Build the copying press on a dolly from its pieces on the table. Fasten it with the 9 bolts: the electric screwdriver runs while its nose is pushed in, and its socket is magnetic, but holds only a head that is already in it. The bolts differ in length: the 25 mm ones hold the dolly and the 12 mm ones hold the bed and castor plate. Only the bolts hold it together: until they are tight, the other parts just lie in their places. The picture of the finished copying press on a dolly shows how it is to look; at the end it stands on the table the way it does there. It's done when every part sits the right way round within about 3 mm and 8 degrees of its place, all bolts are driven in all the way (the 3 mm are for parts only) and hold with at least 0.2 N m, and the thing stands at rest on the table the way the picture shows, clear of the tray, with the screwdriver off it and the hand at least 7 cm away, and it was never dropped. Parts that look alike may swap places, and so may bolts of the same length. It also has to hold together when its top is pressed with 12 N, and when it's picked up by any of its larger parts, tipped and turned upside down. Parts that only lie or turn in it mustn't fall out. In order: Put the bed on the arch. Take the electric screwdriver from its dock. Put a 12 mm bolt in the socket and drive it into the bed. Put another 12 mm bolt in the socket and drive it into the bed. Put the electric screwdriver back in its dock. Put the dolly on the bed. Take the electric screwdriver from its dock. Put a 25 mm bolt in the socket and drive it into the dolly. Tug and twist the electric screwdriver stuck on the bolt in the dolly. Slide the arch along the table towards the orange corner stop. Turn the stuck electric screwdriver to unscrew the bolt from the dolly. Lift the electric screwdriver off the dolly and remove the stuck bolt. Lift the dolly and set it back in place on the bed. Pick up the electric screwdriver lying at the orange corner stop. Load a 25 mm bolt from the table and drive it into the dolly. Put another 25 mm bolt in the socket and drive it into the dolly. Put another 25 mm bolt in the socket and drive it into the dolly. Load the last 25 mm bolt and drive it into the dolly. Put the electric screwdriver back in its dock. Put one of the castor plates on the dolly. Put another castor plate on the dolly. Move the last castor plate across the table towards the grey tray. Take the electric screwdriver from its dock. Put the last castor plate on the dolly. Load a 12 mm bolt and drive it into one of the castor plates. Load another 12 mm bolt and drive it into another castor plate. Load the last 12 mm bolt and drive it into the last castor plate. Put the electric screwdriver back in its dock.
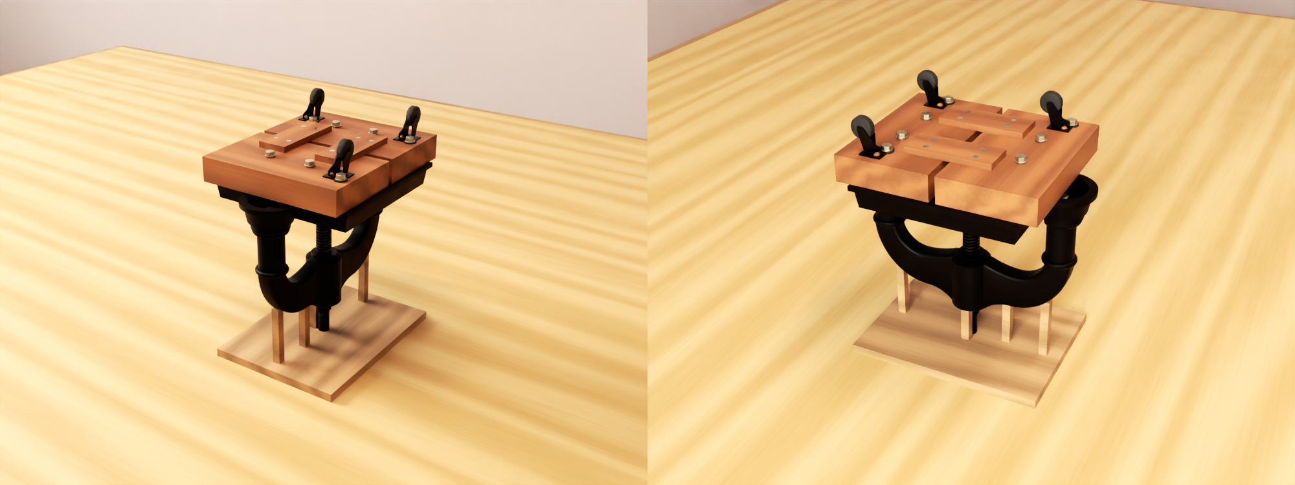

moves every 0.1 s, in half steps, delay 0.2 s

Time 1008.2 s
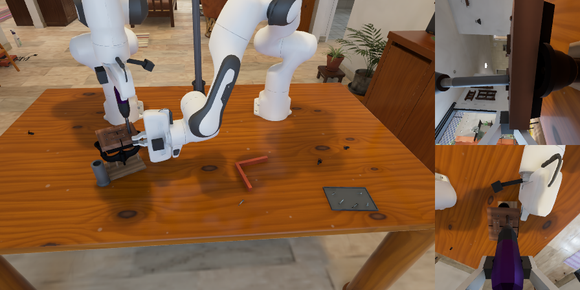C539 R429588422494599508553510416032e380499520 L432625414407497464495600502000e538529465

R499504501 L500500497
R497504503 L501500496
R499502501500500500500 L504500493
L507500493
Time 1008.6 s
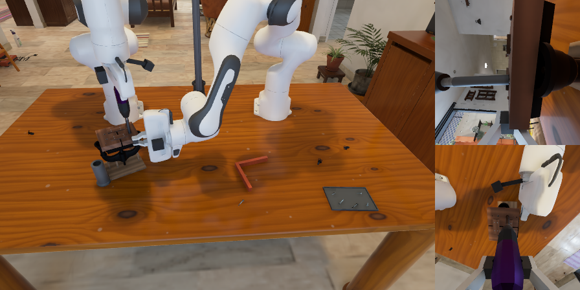C539 R429588423494600507553509416032e379500521 L432625414407496464495600502000e538529465

R497504503 L513500493
L518500496
R497504503499500501500 L523502497
L525502500
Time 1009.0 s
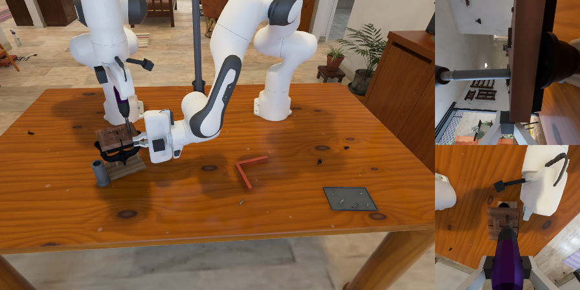C539 R429588423494600507553509416032e379500521 L434625413407497464495600503000e538528465

R499502501 L530502501
R499502501500500500520 L531502503
L534500505
L538500507
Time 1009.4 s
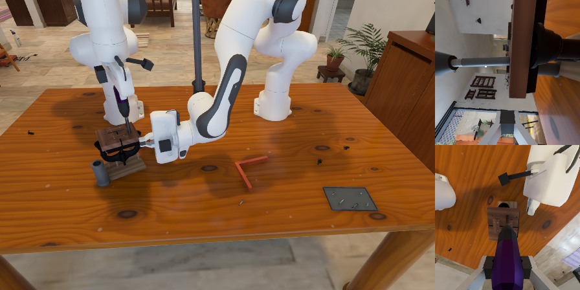C539 R429588423495600506553508416032e378500522 L439625413407497464495600503000e540527465

L547496507
L552492510
L557490514
R500498500 L559490517
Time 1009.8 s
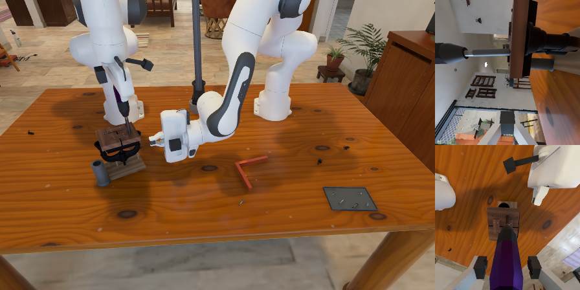C539 R429588424495600506553508416052e378500522 L449625415407497464495600503000e545522467

R500492500 L559488517
R501482499 L561488515
R503468497 L561488515
R503456497 L559488514
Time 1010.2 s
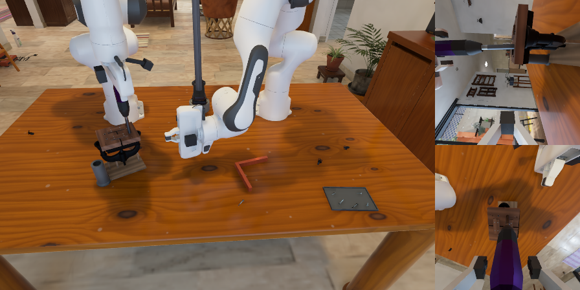C539 R429587424495600506553508416052e378500523 L462622418407497464496600503000e551516472

R503452497 L551490511
R503456497 L541492510
R504468499 L530494507
R503480500 L518496504
